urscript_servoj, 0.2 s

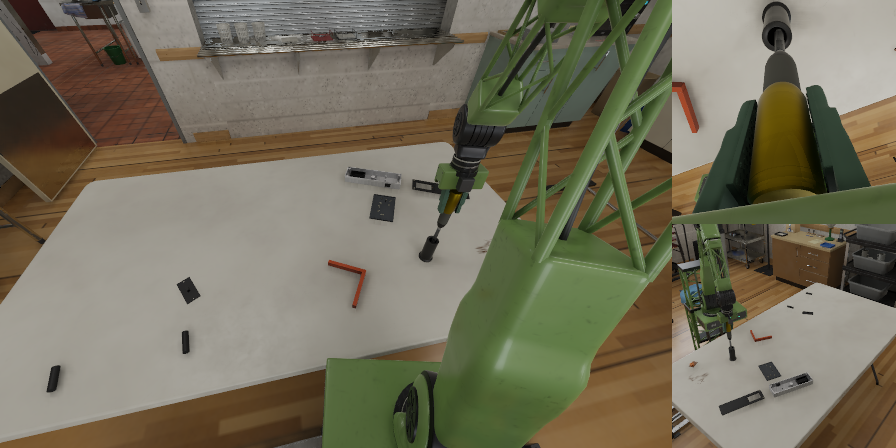R joints 11 18 132 -4 38 -10, 543 -106 232, -14 -1 -99, 3 -100 0, 35. Torso joints 587. Base. Head 2 48. Camera 18 197 747, 67 2 -74, 3 -100 0
servoj([0.1971, 0.3163, 2.3031, -0.0638, 0.6683, -0.1813])
rq_move(170)
set_torso([0.587])
set_base([0.000, 0.000, 0.0000])
set_head([0.0336, 0.8362])

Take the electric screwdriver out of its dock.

servoj([0.1965, 0.2902, 2.2352, -0.0537, 0.7634, -0.1697])
rq_move(252)
